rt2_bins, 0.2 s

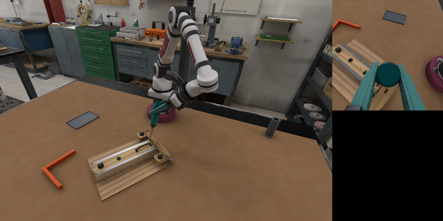R 288 94 235, -3 -75 -67, -100 -1 5, 34. Camera 785 337 599, -78 -30 -55, -39 92 4

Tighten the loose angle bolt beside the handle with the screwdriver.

0 129 125 136 132 129 128 175
